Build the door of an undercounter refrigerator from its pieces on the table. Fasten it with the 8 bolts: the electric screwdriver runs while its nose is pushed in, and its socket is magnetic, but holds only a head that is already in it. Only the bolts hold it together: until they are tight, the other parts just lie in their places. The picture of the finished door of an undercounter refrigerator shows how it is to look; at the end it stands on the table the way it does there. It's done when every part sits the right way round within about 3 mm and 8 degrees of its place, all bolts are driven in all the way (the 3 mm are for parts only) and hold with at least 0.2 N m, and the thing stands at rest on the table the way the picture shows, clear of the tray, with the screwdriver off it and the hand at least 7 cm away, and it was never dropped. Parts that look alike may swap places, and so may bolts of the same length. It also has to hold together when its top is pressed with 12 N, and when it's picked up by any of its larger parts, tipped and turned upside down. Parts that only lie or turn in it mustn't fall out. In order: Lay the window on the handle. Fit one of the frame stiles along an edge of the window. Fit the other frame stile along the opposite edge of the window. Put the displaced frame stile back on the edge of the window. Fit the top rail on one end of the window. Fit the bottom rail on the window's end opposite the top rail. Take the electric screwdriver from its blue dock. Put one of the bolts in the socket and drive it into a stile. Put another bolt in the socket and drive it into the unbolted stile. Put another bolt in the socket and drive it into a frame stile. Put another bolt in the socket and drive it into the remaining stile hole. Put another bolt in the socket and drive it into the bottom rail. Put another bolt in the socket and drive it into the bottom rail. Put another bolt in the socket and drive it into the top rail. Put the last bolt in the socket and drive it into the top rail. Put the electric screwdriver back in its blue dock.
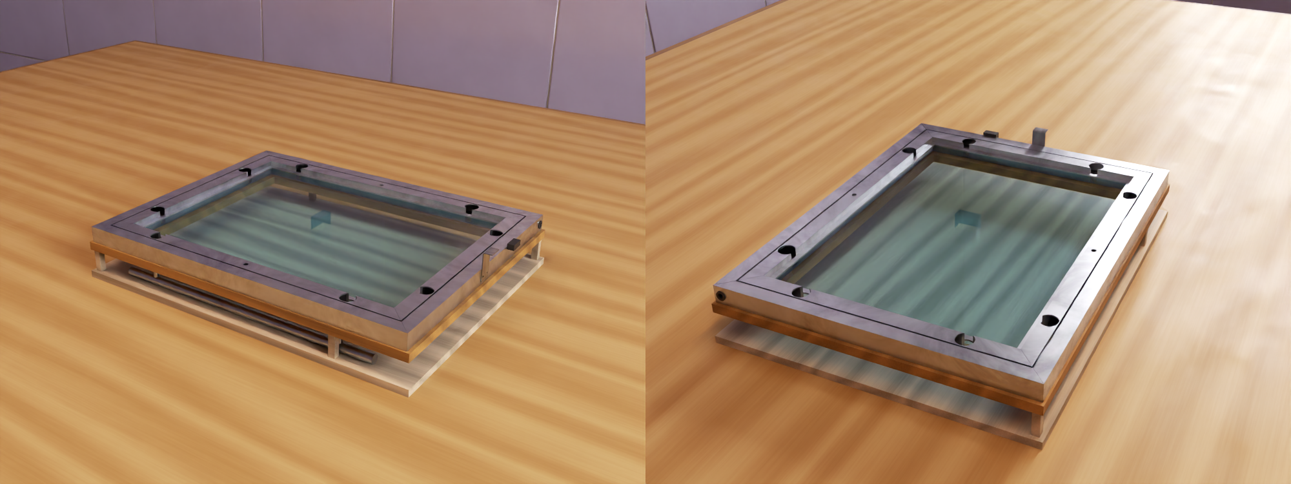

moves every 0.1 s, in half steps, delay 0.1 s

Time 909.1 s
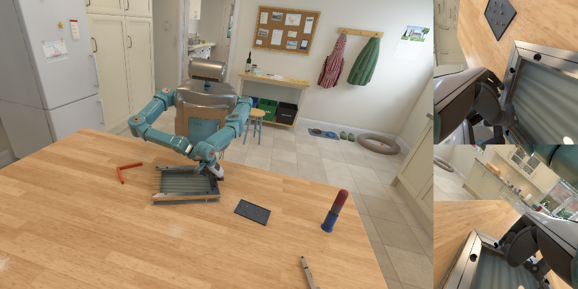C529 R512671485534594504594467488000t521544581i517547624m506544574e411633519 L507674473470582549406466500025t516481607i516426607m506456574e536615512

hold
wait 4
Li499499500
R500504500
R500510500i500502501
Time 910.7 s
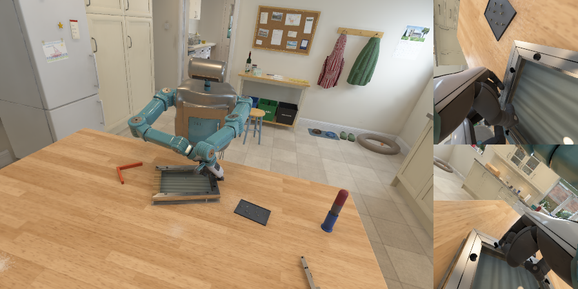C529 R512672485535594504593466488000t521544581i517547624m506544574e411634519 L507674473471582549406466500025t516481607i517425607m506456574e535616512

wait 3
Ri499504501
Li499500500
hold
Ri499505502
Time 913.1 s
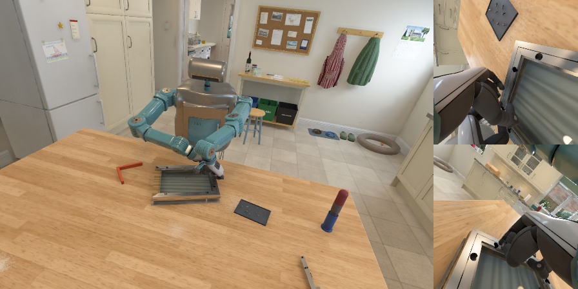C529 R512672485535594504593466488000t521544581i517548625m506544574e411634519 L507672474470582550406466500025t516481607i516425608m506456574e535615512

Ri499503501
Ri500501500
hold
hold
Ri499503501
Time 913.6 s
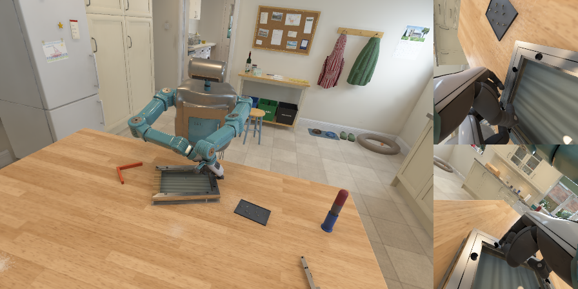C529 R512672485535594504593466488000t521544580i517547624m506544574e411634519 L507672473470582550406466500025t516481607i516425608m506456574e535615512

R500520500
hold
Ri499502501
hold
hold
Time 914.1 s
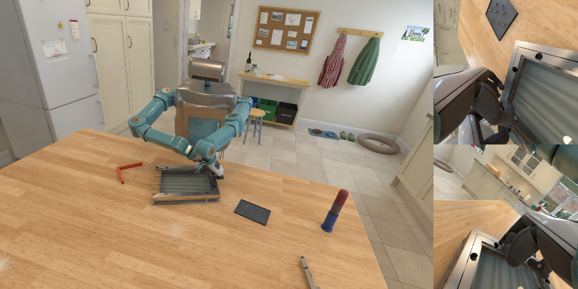C529 R512672485535594504593466488000t521544581i517548625m506544574e411634519 L507672474470582550406466500025t516481607i516425608m506456574e535615512

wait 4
Ri500501500
hold
Ri499502500
Ri499504501
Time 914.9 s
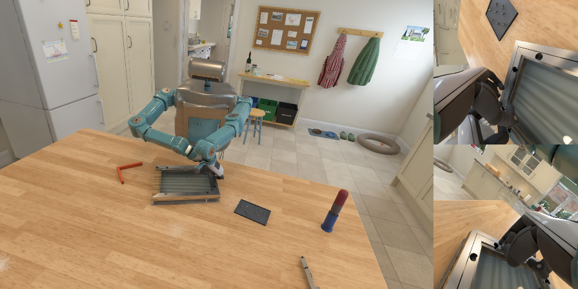C529 R512672485535594504593466488000t521544581i517548624m506544574e411634519 L507672474470582550406466500025t516481607i516425608m506456574e535615512

Ri499505501
Ri499500500
Ri500499500
hold
Ri500498499
Ri500501500
Ri500499500
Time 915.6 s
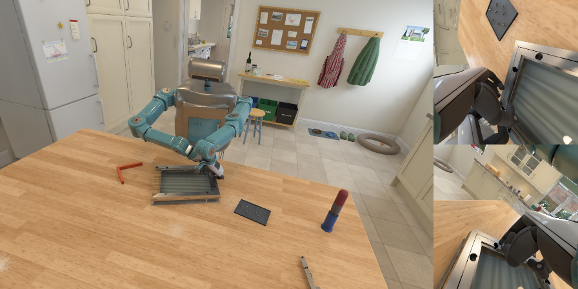C529 R512672485535594504593466488000t521544581i517548624m506544574e411634519 L507672474470582550406466500025t516481607i516425608m506456574e535615512

Ri499500500
Ri501494498
Ri501495498
hold
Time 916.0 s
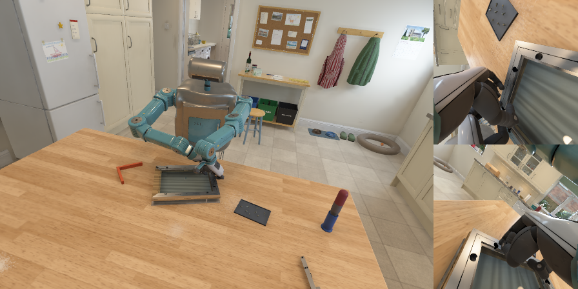C529 R512672485535594504593465488000t521544581i517547624m506544574e411634519 L507672474470582550406466500025t516481607i516425608m506456574e535615512

Ri501494497
Ri501493497
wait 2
Ri502492496
Ri502489495
Ri502490496
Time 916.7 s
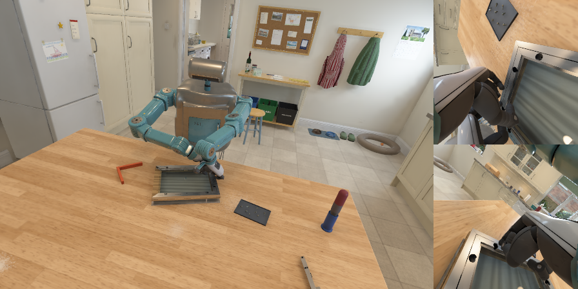C529 R512672484535593504593465488000t521544581i519546623m506544574e411634519 L507672473470581550406466500025t516481607i516425608m506456574e535615512

Ri501489495
Ri500489495
Ri501486493
Ri502489495
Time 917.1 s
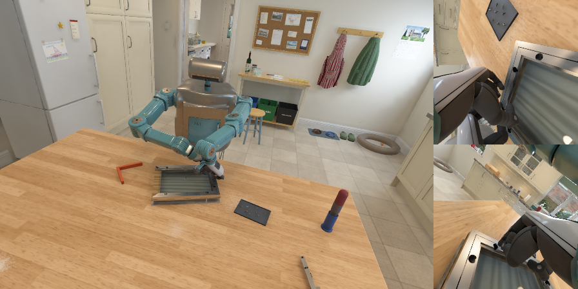C529 R512672485535593504593465488000t521544581i518543623m506544574e411634519 L507672474470582550406466500025t516481607i516425608m506456574e535615512

Ri502490495
Ri502491495
hold
hold
Ri502490495
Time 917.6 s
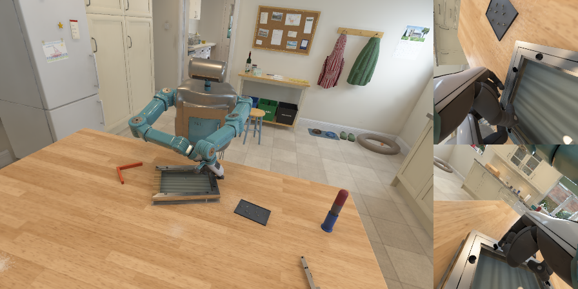C529 R513672485535594504593465488000t521544580i518543622m506544574e411634519 L507672474470582550406466500025t516481607i516425608m506456574e535615512

R494522501
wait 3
Ri502491495
R494520501
R494518501i502491496
R494512501
R494506501
R496500501
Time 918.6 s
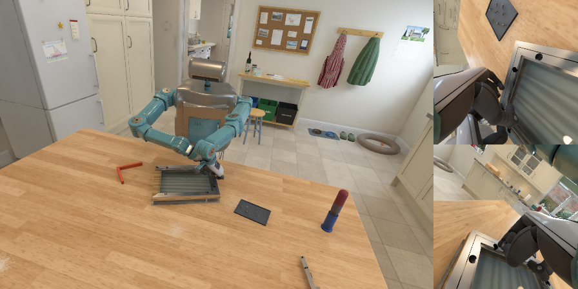C529 R512672485534594504593466488000t521543580i518542622m506544574e411633519 L507672473470581550406466500025t516481607i516425608m506456574e535615512

R498496500i502493496
R500494500i501497498
Ri499504502
Ri498507504
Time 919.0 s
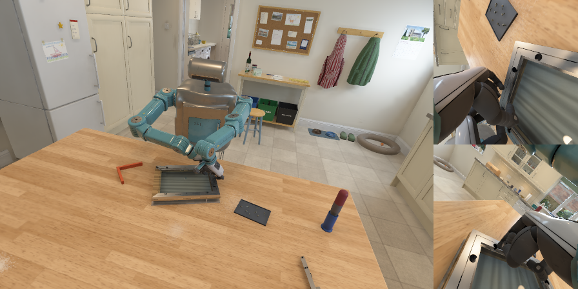C529 R512671485534594504594467488000t521544580i520536619m506544574e411633519 L507672473470581550406466500025t516481607i516425608m506456574e535615512

Ri499507503
Ri499507503
hold
hold
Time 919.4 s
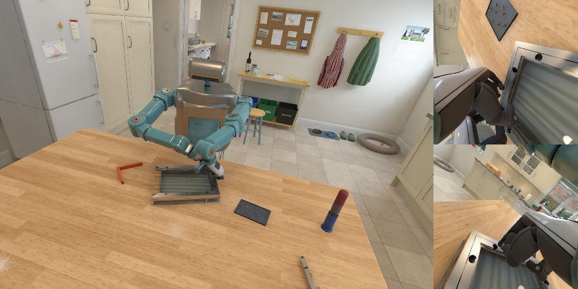C529 R512671485534594504594467488000t521544581i518544623m506544574e411633519 L507672473470581550406466500025t516481607i516425608m506456574e535615512

hold
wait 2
R498498500 L500498500
R494492501 L500492502498500500500
R485482505 L500486502494498499500
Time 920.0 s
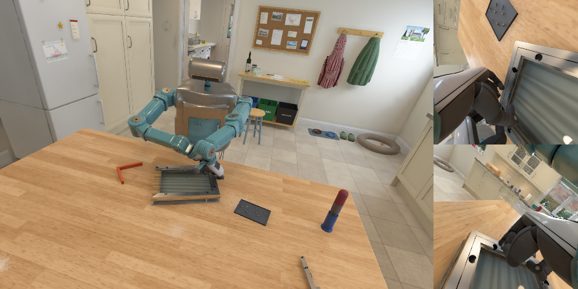C529 R511670485534594504594467488000t521544581i518546624m506544574e410632519 L507671473470582549406466500025t516481607i516425608m506456574e537614511

R477470509 L502478500490498500500
R469460510 L502474500487498498500
R463454511 L502468502484496499500
R462456512 L501468504479496498500
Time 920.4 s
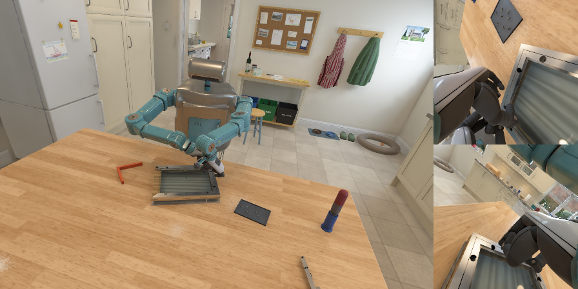C529 R505662487534594504594467488000t521544581i518546624m506544574e404629521 L507666473470586541406467502025t516481607i516425608m506456574e546608510

R465458509e469474510 L501468504477496498500
R473468507 L498468502475496499500
R481480506 L500470502475496499500
R489490504 L500472502477496498500
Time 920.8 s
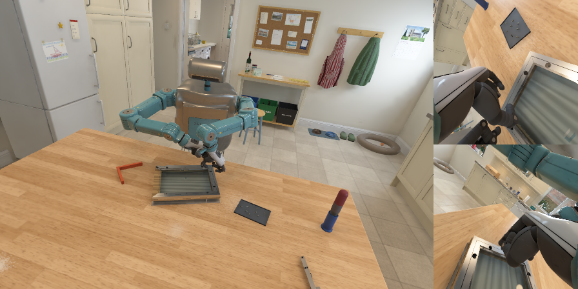C529 R499655489534594504594467488000t521544581i518546624m506544574e398625523 L507660473470592526405468505025t516481607i516425608m506456574e554601510

R496494503 L500476502479498498500e520470506
R500498500 L500480502483498497500
L500486502489498498500
L500494500
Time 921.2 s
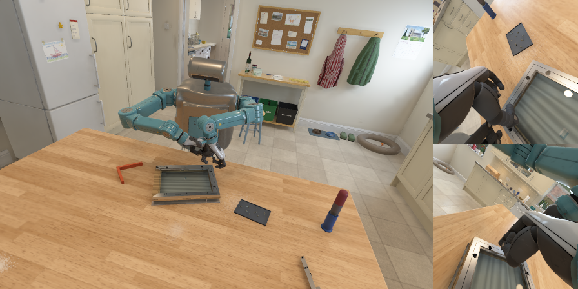C529 R498654489534594504594467488000t521544581i518546624m506544574e398624524 L507655473471595511405471507025t516481607i516425608m506456574e557596511

L500498498498500500500
hold
hold
hold
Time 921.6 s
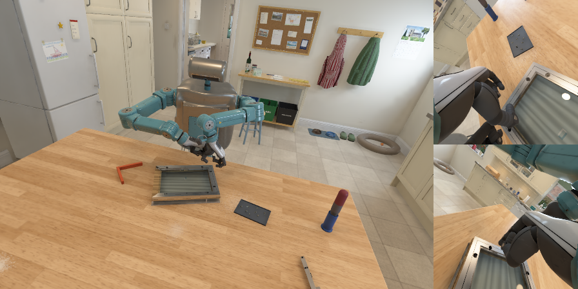C529 R499655489534594504594467488000t521544581i518546624m506544574e398624524 L507655473471595510405471508025t516481607i516425608m506456574e558596511

hold
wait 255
B499505495
B497512486
B495520476
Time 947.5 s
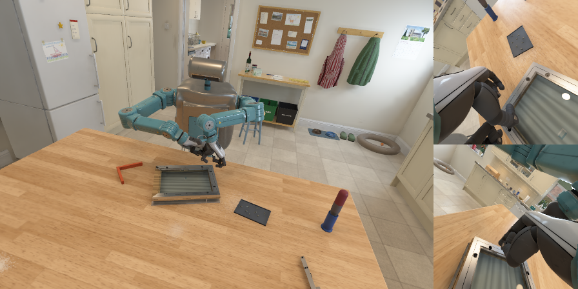C529 R498655489534594504593467487000t521544581i518546624m506544574e399624526 L507655473472595510405471509025t516481607i516425608m506456574e558596510

B493528468
B492535460
B491541452
B489548444
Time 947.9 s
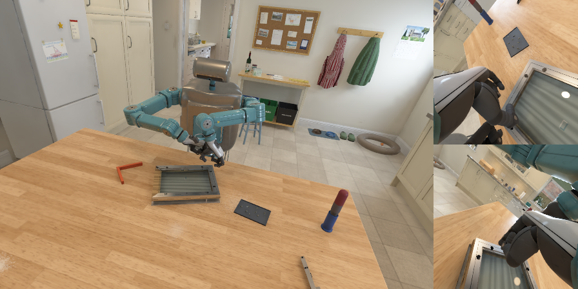C529 R498654493534594500592467477000t521544581i518546624m506544574e404624541 L505655475473595513406471519025t516481607i516425608m506456574e560596506

B488553438
B488558433
B488561429
B487564425
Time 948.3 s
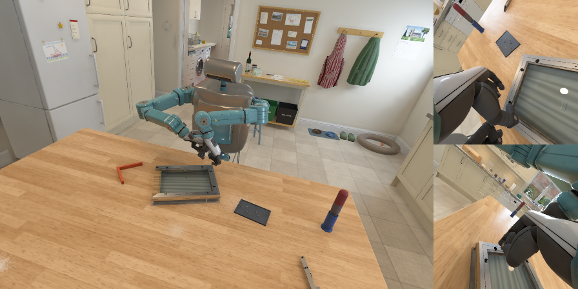C529 R499654499534594493585467460000t521544581i518546624m506544574e416624566 L502655480476595518412471537025t516481607i516425608m506456574e562596500

B487566423
B487568422
B487568421
B487567422
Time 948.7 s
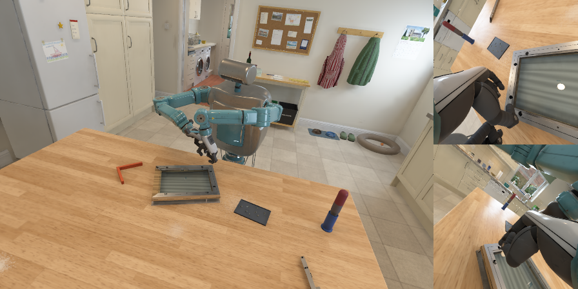C529 R501654506531594486573467440000t521544581i518546624m506544574e437624591 L500655487481595524423471557025t516481607i516425608m506456574e562596491

B487565424
B488562428
B488559432
B488555437
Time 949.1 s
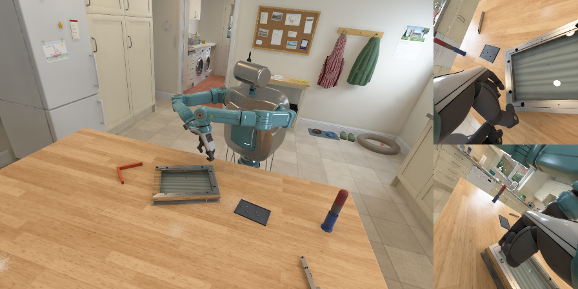C529 R505654511527594479557467425000t521544581i518546624m506544574e462624609 L499655493487595527438471573025t516481607i516425608m506456574e561596483

B489549442
B491543449
B492537457
B493530465
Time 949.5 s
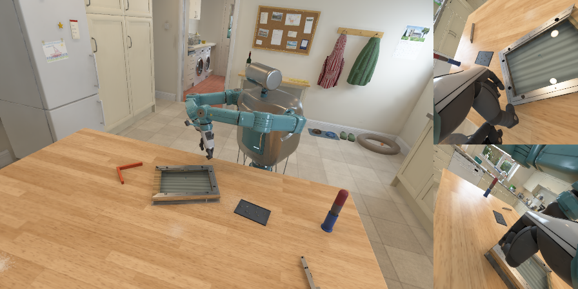C529 R508654515523594475544467416000t521544581i518546624m506544574e481624618 L500655498492595529452471583025t516481607i516425608m506456574e559596478

B494522474
B496514483
B498507492
hold
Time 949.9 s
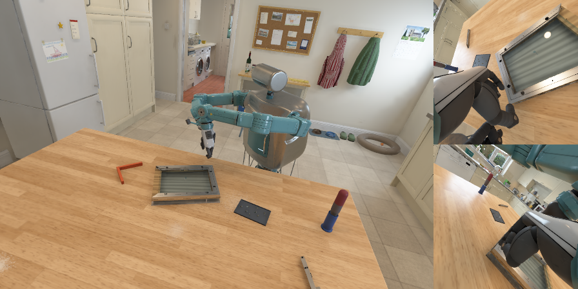C529 R510654516521594473538467413000t521544581i518546624m506544574e489624620 L500655500494595530458471586025t516481607i516425608m506456574e558596476

hold
hold
hold
hold
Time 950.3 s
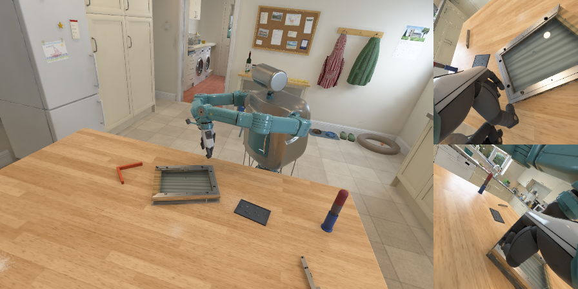C529 R510655516521594473538467413000t521544581i518546624m506544574e488624620 L500655500494595530458471586025t516481607i516425608m506456574e559596476

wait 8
E508498
E531492
E564482
E596473
